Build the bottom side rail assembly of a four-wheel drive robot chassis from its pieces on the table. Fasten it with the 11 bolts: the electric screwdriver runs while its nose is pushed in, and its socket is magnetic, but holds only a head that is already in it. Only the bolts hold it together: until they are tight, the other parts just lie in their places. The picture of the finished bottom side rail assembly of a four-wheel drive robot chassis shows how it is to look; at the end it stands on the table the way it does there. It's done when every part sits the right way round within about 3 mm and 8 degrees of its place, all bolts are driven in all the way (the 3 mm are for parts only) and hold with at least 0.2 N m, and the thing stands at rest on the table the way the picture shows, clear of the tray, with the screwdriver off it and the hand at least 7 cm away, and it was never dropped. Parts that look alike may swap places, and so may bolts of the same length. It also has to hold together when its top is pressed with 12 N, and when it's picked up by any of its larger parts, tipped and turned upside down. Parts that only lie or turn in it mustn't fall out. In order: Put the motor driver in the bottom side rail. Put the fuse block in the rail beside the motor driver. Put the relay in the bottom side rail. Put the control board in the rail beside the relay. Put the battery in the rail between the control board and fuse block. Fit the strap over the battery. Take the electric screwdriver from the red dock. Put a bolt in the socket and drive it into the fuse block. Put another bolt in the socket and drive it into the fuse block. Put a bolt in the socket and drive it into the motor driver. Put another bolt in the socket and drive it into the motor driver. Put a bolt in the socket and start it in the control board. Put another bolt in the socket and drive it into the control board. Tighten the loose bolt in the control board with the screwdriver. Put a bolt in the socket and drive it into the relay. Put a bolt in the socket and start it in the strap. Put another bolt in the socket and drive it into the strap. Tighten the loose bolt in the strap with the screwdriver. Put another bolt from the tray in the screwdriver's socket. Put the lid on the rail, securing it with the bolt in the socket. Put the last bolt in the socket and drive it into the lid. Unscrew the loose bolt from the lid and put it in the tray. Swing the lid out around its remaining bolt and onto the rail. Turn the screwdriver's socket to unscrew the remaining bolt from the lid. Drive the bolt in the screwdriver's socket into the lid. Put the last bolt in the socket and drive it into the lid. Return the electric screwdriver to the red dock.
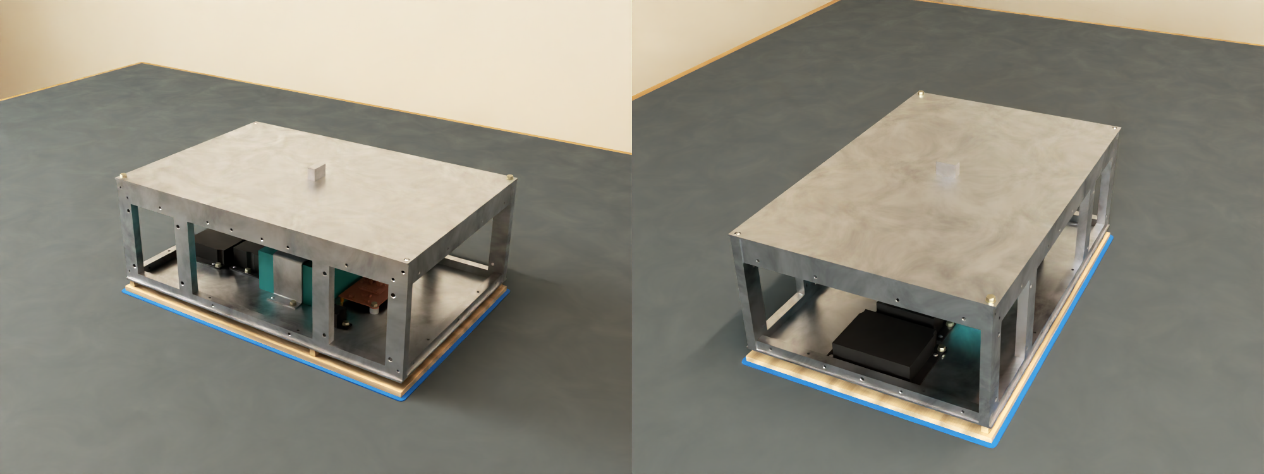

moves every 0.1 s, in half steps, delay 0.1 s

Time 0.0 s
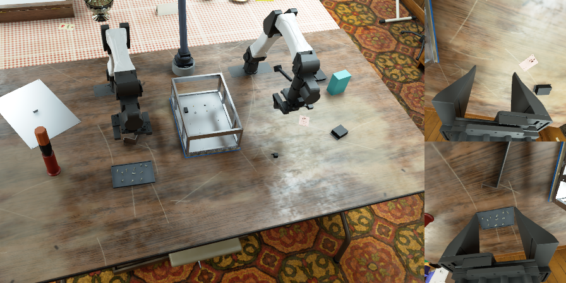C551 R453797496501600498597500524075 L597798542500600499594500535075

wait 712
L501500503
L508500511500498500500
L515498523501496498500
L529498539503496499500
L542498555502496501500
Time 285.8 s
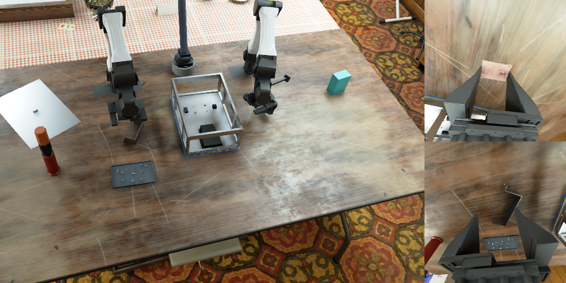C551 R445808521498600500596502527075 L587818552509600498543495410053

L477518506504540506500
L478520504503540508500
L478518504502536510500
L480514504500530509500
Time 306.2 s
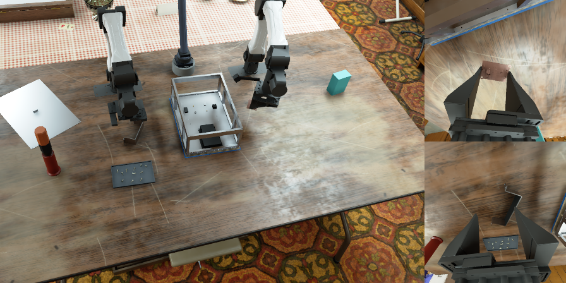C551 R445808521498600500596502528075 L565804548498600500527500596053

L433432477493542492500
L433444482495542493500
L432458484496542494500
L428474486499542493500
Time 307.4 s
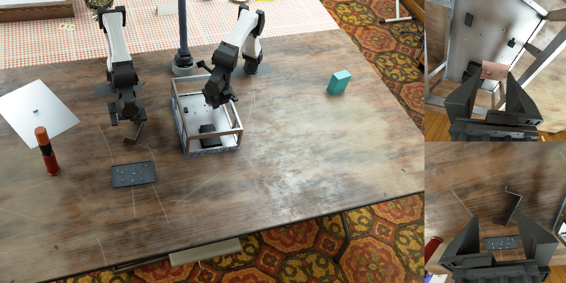C551 R445808521498600500596502528075 L526800544504600500589496546053

L452576545513526506500
L467564544511520505500
L481546533506514505500
L492528521503510504500
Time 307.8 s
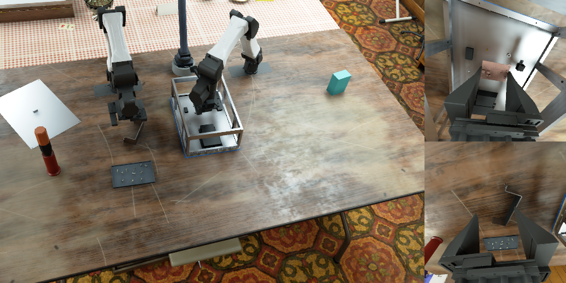C551 R445808521498600500596502528075 L517814551502600507596496529053

L496514512
L500504504502502501500
hold
hold
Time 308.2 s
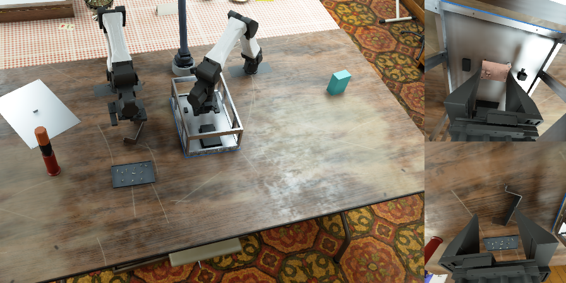C551 R445808521498600500596502528075 L516818553501600508597497526053

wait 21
L500500500500500500500
L502504501498498499500
hold
hold
L500500500
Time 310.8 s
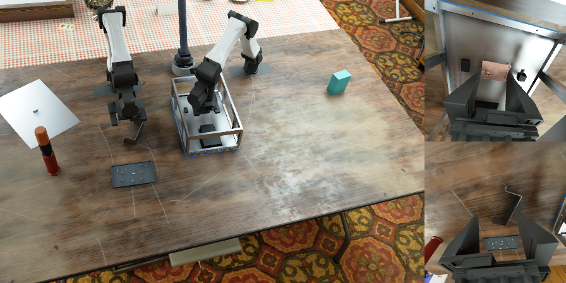C551 R445808521498600500596502528075 L517819554501600508596497526053

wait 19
L501500498
L501502498498500499500
L500504500
L500504500
L500504500500500500500
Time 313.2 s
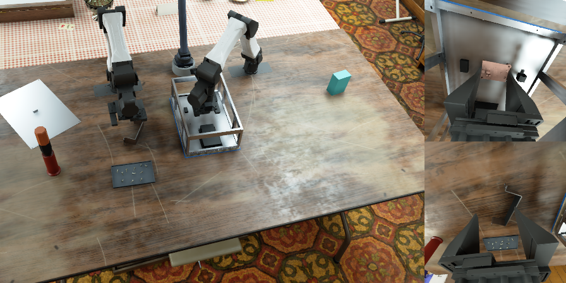C551 R445808521498600500596502528075 L517819554501600508596497526053

L500504500
hold
hold
L500502500
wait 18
L500500500
L499496502
L497494501
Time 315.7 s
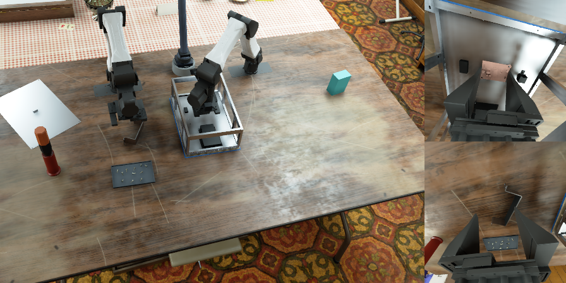C551 R445808521498600500596502528075 L517820554501600508596497526053

L498492499502500501500
hold
hold
L499504502
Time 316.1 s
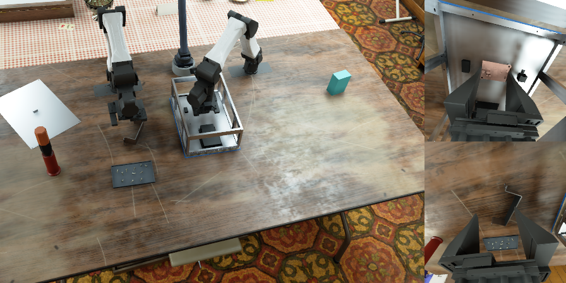C551 R445808521498600500596502528075 L516819554501600508597497526053

L499506502
L501506503
hold
hold
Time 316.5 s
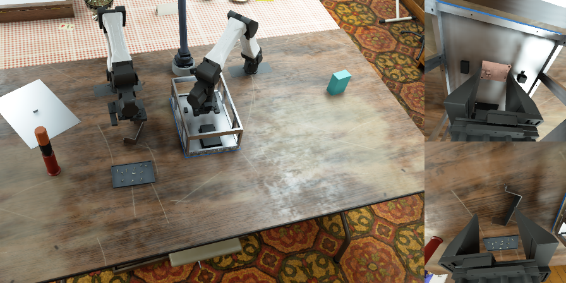C551 R445808521498600500596502528075 L517819554501600508597497526053

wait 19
L499498497
L500496496498500499500
L500494496
hold
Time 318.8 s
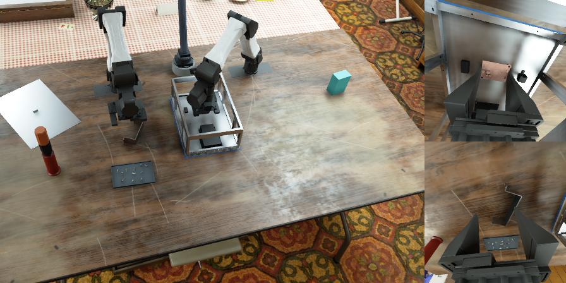C551 R445808521498600500596502528075 L517819554501600508597497526053

L499502497
L501504498
L500504500
L500504500499500497500
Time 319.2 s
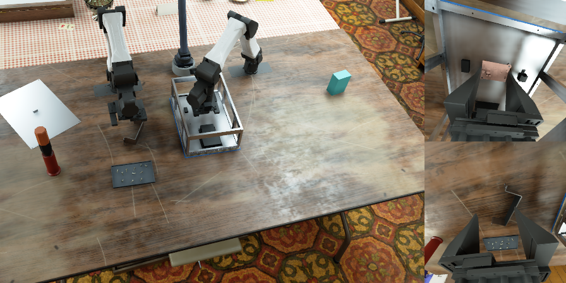C551 R445808521498600500596502528075 L516819554501600508597497526053

hold
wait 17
L500502500500500500500
L499502502501500503500
L498504504
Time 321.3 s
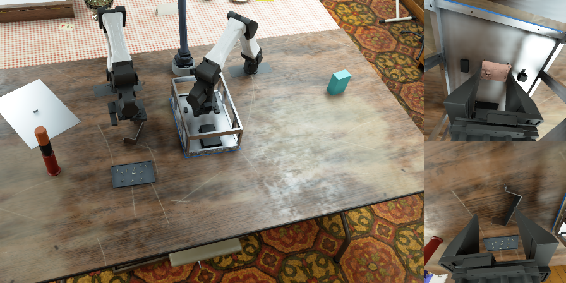C551 R445808521498600500596502528075 L517819553502600507596496526053

L496502503
hold
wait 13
L498496499
L498494499500500500500
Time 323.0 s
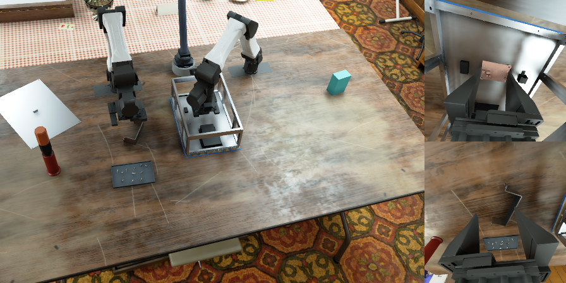C551 R445808521498600500596502528075 L517820554502600508596496526053

L501494498
L501494498
L500496500
hold
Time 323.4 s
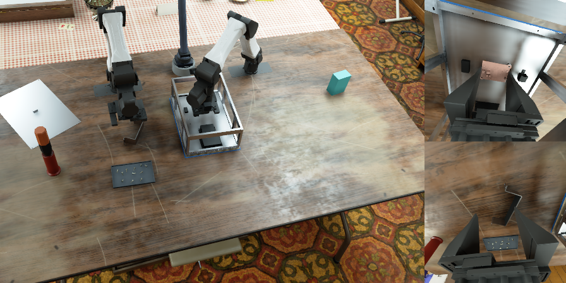C551 R445808521498600500596502528075 L516819554502600508597497526053

L500502500
L500504500
hold
hold
L502502501501500498500
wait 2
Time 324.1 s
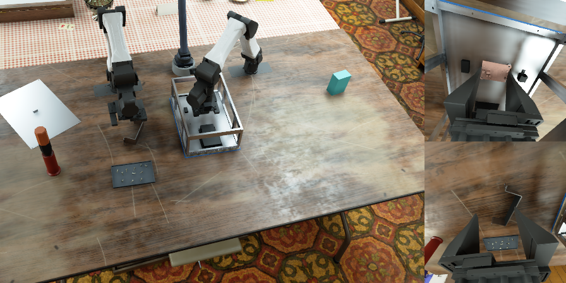C551 R445808521498600500596502528075 L516819554502600508597496526053

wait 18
L501504498500498500500
hold
L502506501
hold
hold
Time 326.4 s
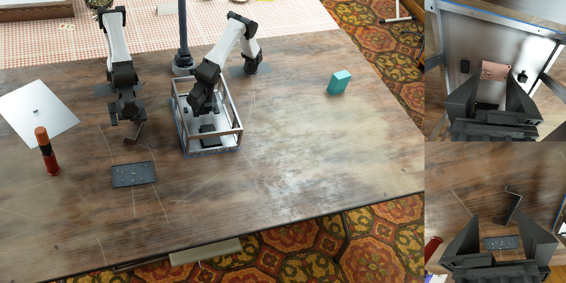C551 R445808521498600500596502528075 L517820554502600508596496526053

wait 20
L501502498498498499508
hold
L503502499500500500500
hold
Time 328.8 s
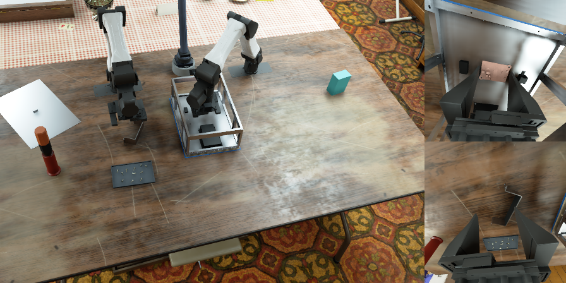C551 R445808521498600500596502528075 L517820554502600508596496527061

hold
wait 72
L499496497
L499492497
L500486500
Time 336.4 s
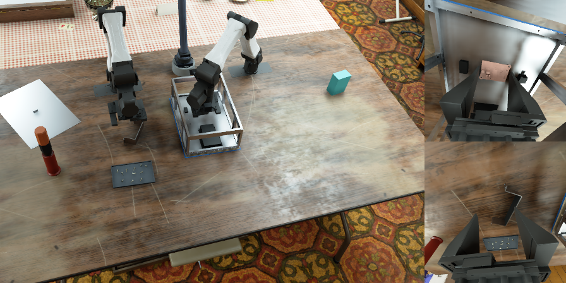C551 R445808521498600500596502528075 L517820554502600508596496527061

L500480500
L501472498499498502500
L500464496499496506500
L499454493498494513500
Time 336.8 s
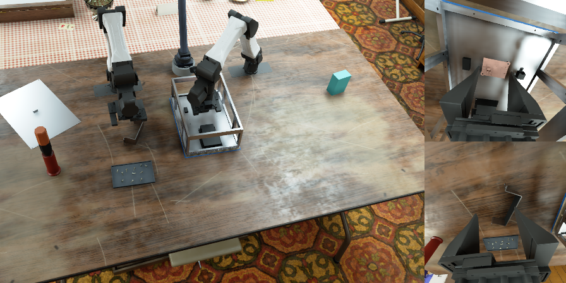C551 R445808521498600500596502528075 L517816554501600508596497527061

L502444487497488519500
L508436484497484523500
L515432479497478528500
L525432472499474529500
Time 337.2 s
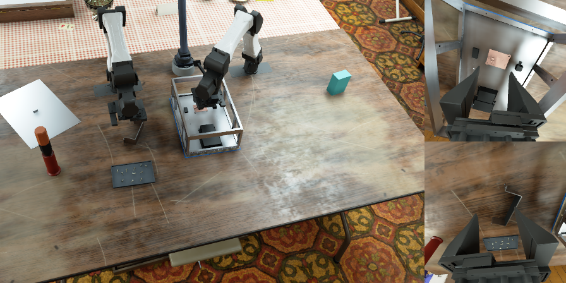C551 R445808521498600500596502528075 L517807551491599506594507533061

L532434467502470528500
L539438466503468526500
L544444471503466524500
L548450475504466522500
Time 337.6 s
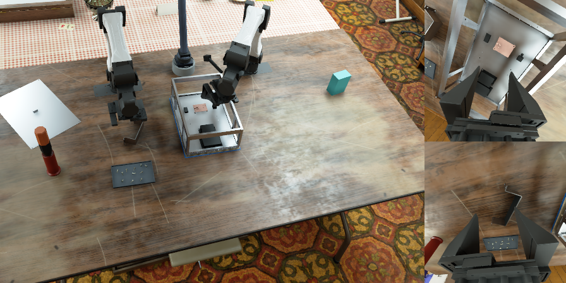C551 R445808521498600500596502528075 L524793544470595501581525553061

L552452477505464521500
L556456479508464520500
L559460481509464518500
L559464485509462518500
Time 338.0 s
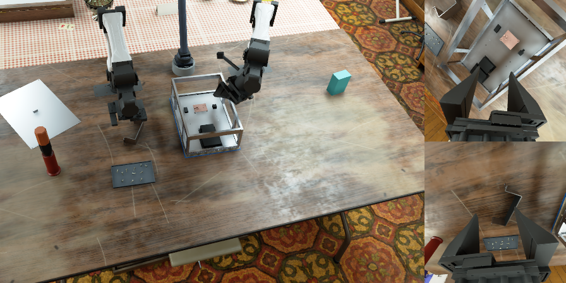C551 R445808521498600500596502528075 L534785540458591496563532571061

L557468489510462516500
L558472491510462516500
L562474493510462516500
L562478498510462516500
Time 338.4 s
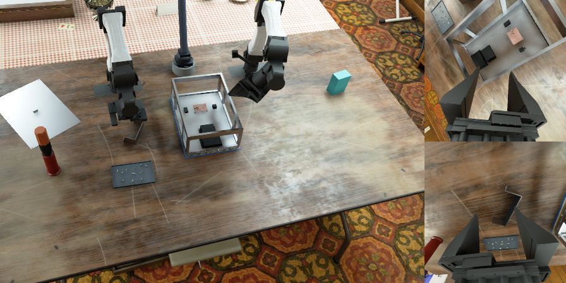C551 R445808521498600500596502528075 L545779537451586489539533586061

L561480499510462516500
L560482501511462514504
L559484503511464514500
L558486505511464514500
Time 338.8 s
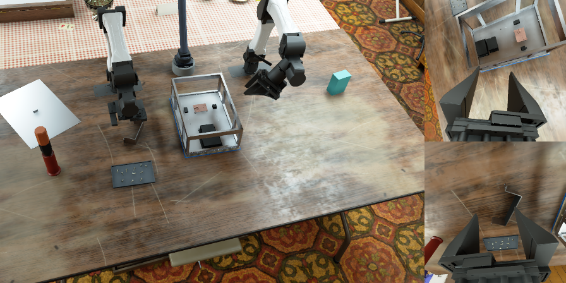C551 R445808521498600500596502528075 L557775537446582482513530594061

L557488506510462516500
L557488511510462516503
L558488514510462516500
L558490514511462514500
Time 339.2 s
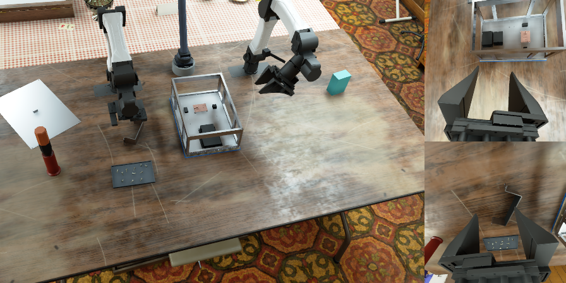C551 R445808521498600500596502528075 L568772538443578473487524596064

L556494513511462514500
L555498514510462516500
L554502518510462516500
L553504520510462516503
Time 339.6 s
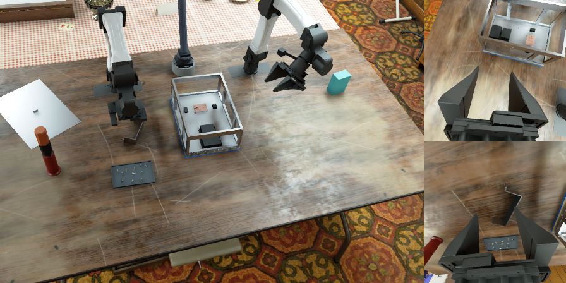C551 R445808521498600500596502528075 L579772541444575465462514591064

L553502520508462515500
L552502522508464515500
L550504525508464515500
L549506527507462517500
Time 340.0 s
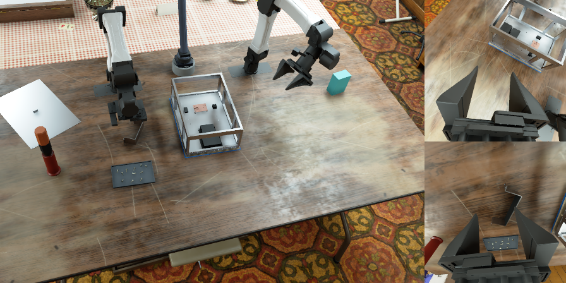C551 R445808521498600500596502528075 L588772544446572456440504580067

L548506529507462517500
L548508529507462517503
L548510529508462515500
L549512531506462514500
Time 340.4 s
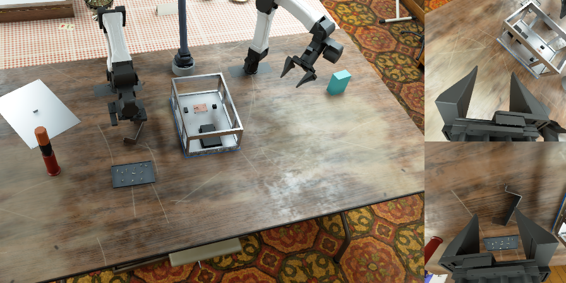C551 R445808521498600500596502528075 L598774550450568446422493563070

L548514533505462516500
L547516535505462516500
L547514535505460516500
L547514535504460515504
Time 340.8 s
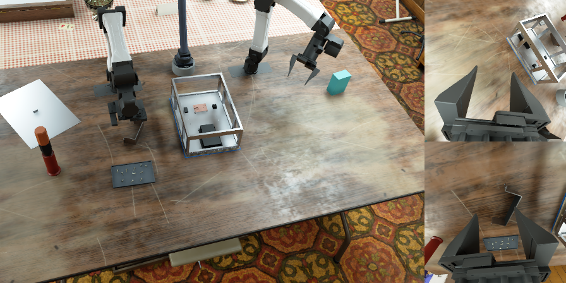C551 R445808521498600500596502528075 L607776556458566438411482541070

L547516535502462514500
L546520537503462513500
L547522540503460513500
L548524542501458512500
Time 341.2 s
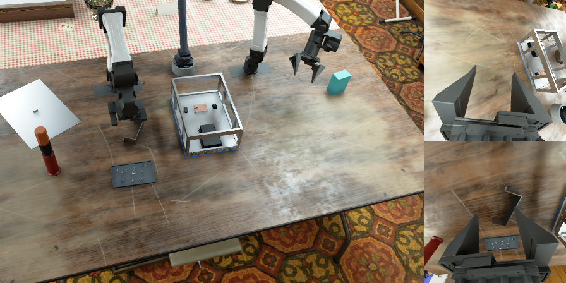C551 R445808521498600500596502528075 L616780563468564430406472518074

L551524546500458509500
L555524550501460507500
L560524555500460504500
L567522558497460501500
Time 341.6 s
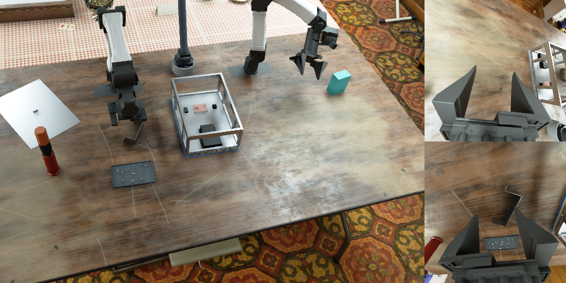C551 R445808521498600500596502528075 L624784571481563425406467495074

L577518561498460495500
L587514564499464488500
L591508568499468484500
L595502570502474479500
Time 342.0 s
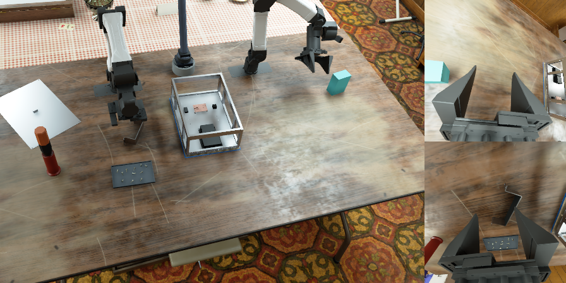C551 R445808521498600500596502528075 L638788582502563422409469472074

L596494567505480473500
L593490560506484470500
L583488553506488470500
L568490543506494474500
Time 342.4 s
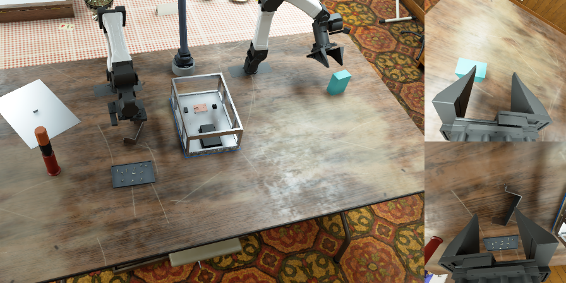C551 R445808521498600500596502528075 L656788595526562426411486457074

L548494529505496482500
L529496517504498488500
hold
hold
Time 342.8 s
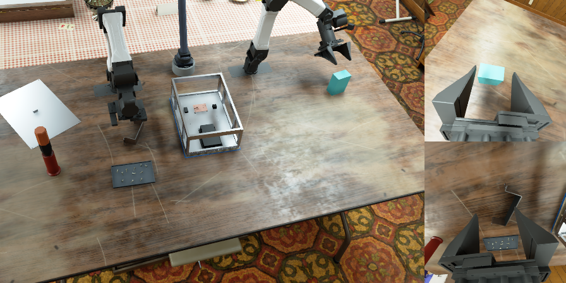C551 R445808521498600500596502528075 L664787600534561428411497455074

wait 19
L502502501
L503504504
L502508505500500500500
L501510503
L501512503
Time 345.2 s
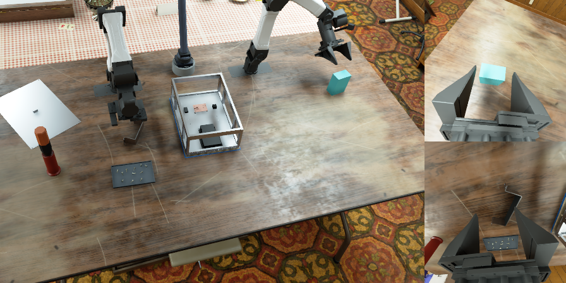C551 R445808521498600500596502528075 L664788600534561428411498455074

L502516501
L503522499
L502526501
L501530503
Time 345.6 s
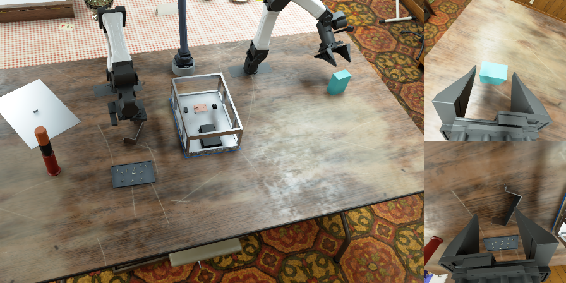C551 R445808521498600500596502528075 L665790601535561429411498455074

L500530500
L498530499
L500528500
L498528499
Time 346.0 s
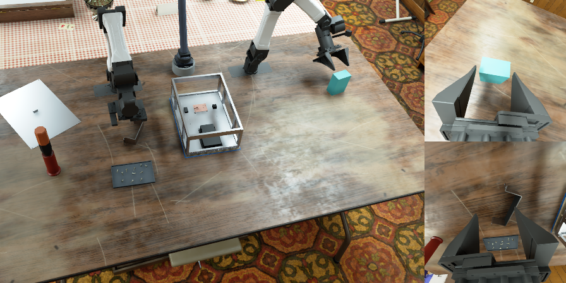C551 R445808521498600500596502528075 L664796601535561429411498455074

L500528500
L498530499
L500530500
L501530498
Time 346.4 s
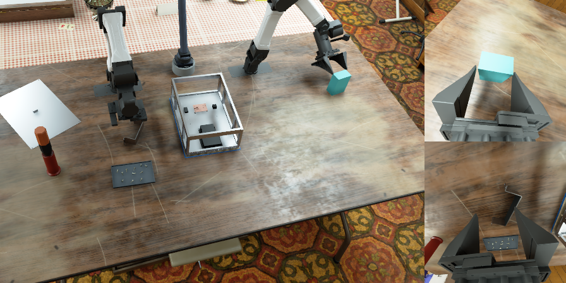C551 R445808521498600500596502528075 L664802601535561429411498455074

L502530501
L502528501
L501528498
L501528498
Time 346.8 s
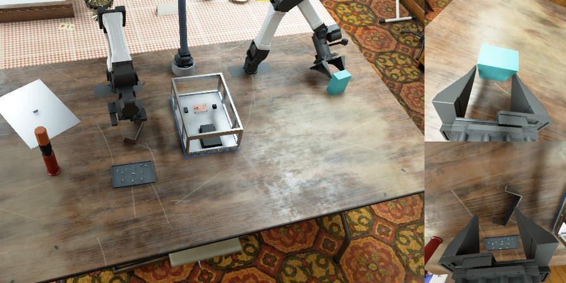C551 R445808521498600500596502528075 L664807601535561429411498455074

L500528500
L500526500
L500520500
hold
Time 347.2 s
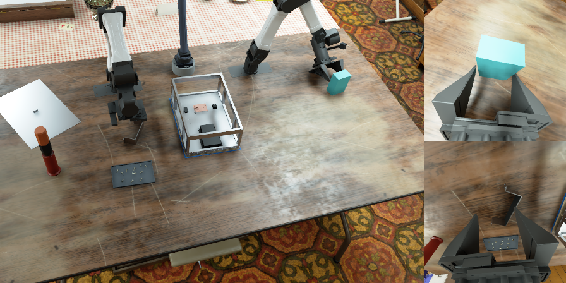C551 R445808521498600500596502528075 L664813601535561429411498455074

hold
hold
L500500500500502500460
L500500500500502500460
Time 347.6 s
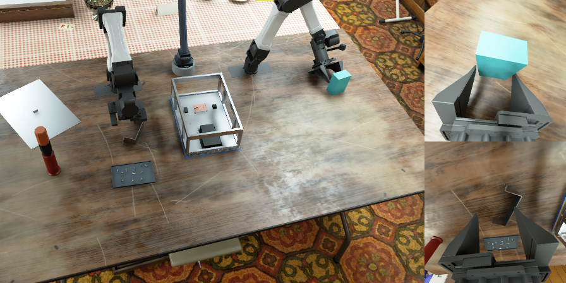C551 R445808521498600500596502528075 L664814601535561428411498455074

L501500498500500500490
L500500500500500500490
L502500501500500500490
hold
hold
L500500500
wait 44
L500498500498500499500
L501492498
L500484491496504496500
L496472482493508492500
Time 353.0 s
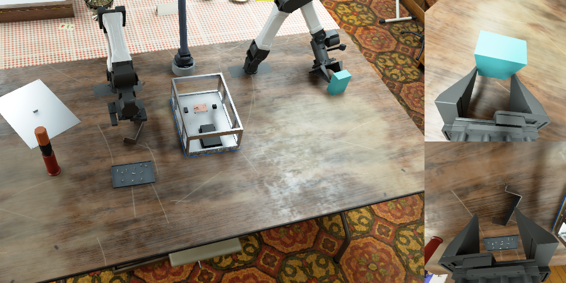C551 R445808521498600500596502528075 L664814601534561428411498455070

L490458470491516487500
L480442454488524483500
L472436444488532478500
L462432434488536476500
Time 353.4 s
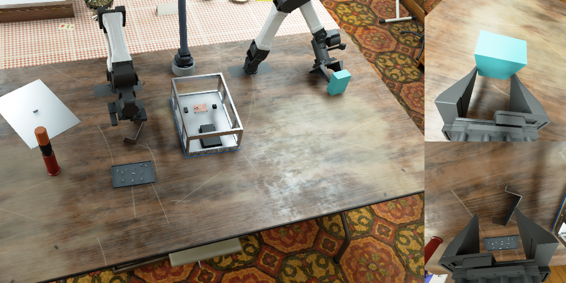C551 R445808521498600500596502528075 L662810597531559426408501462070

L456432433487538473500
L450432435488540471500
L447434437486540470500
L446434439485538472500
